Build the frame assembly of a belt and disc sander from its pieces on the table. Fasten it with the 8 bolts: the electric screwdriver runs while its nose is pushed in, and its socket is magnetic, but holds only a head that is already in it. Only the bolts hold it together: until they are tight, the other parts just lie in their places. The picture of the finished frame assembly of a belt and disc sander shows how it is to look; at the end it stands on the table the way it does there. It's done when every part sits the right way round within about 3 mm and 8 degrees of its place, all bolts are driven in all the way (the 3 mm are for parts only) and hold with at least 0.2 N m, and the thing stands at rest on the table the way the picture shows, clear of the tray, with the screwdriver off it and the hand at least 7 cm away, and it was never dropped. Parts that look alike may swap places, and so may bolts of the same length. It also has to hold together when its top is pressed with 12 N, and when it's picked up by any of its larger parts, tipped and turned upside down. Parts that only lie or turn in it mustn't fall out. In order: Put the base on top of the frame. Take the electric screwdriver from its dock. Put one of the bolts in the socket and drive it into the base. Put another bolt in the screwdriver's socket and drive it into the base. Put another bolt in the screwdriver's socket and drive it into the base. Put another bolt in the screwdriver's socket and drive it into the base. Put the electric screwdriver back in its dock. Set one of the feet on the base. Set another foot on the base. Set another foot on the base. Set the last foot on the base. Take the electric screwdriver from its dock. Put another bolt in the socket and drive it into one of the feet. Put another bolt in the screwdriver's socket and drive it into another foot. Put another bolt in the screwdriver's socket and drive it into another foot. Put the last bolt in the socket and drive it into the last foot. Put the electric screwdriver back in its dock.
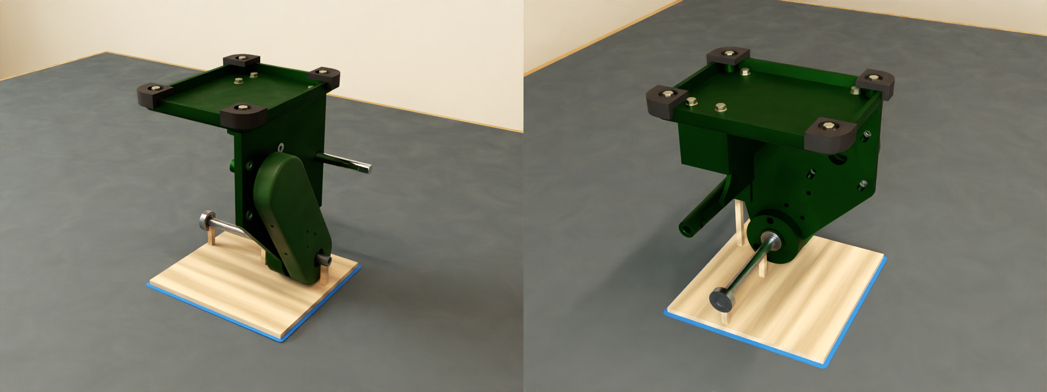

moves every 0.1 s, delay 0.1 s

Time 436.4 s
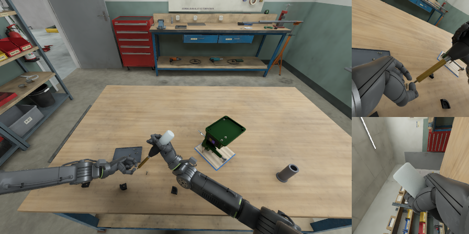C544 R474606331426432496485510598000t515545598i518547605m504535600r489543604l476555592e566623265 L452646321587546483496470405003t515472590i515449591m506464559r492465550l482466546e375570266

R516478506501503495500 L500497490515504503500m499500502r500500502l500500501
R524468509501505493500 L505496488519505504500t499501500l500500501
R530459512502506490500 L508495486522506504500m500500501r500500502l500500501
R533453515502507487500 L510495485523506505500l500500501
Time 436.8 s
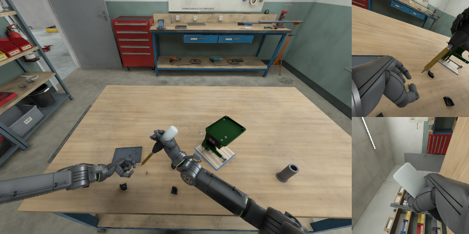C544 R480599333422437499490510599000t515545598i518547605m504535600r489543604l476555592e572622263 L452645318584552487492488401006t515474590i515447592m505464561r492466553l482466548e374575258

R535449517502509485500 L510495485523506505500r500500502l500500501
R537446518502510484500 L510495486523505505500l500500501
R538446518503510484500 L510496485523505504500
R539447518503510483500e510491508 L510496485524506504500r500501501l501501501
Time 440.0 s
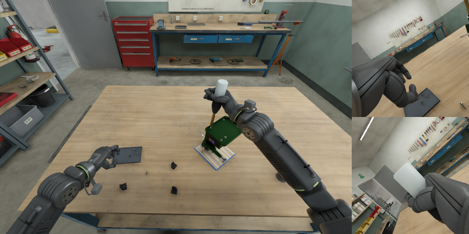C544 R525574359406500534534492594000t515545598i518547605m504535600r489543604l476555592e597606266 L436624322531587539481546413006t514474590i515447592m506464562r492466555l483467550e387603216

L472504493502521510500
L475504494502518509500e453407535
L479503496501515508500e474438526
L483502497502513507500
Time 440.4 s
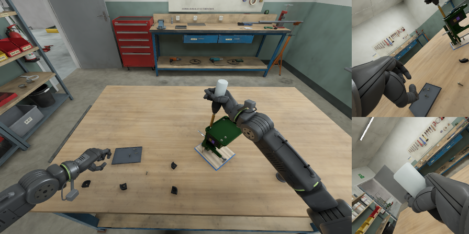C544 R525574359406500534534492594000t515545598i518547605m504535600r489543604l476555592e597606266 L426626319529589534456545422006t514474590i515447592m506464562r492466555l483467550e370574225

L485501496502513507500e504509493
L489499495502511505500
hold
hold
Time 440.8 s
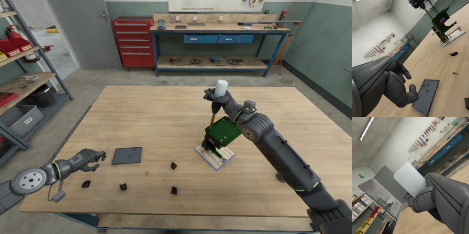C544 R525574359406500534534492594000t515545598i518547605m504535600r489543604l476555592e597606266 L421627318527591532443542430006t514474590i515447592m506464562r492466555l483467550e372577222

hold
hold
hold
hold
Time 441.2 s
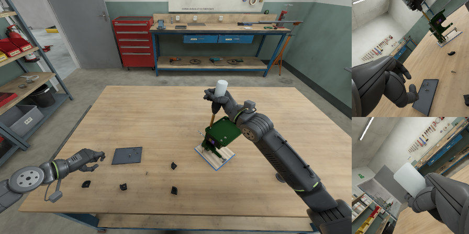C544 R525575359406500534534492594000t515545598i518547605m504535600r489543604l476555592e597606266 L421627318527591532442542431006t514474590i515447592m506464562r492466555l483467550e372578222

hold
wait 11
R500500498
R500500497
R500501497501500499500
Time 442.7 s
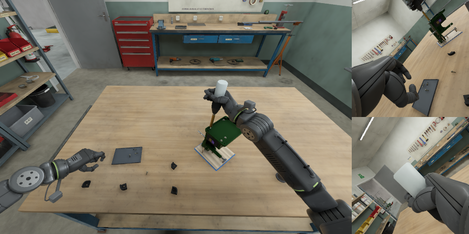C544 R525575359406500534534492594000t515545598i518547605m504535600r489543604l476555592e597607266 L421627319527591532442542430006t514474590i515447592m506464562r492466555l483467550e372578222

hold
hold
hold
hold
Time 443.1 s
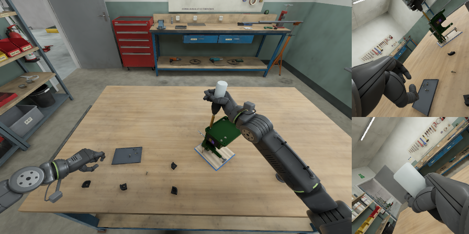C544 R525575359406500534534491594000t515545598i518547605m504535600r489543604l476555592e597607265 L421627319527591532442542430006t514474590i515447592m506464562r492466555l483467550e372578222

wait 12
R500499498
R501500498
hold
R501500498
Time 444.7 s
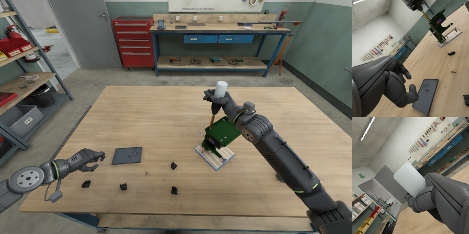C544 R525575359406500534534491594000t515545598i518547605m504535600r489543604l476555592e597607265 L421627319527591532442542430006t514474590i515447592m506464562r492466555l483467550e372578222

R501501498
hold
R501501499
R501501499
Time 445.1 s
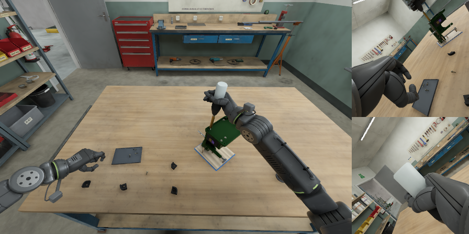C544 R525576359406500534534491594000t515545598i518547605m504535600r489543604l476555592e597607265 L421627319527591532442542430006t514474590i515447592m506464562r492466555l483467550e372578222

hold
R500500498t508528476
hold
hold
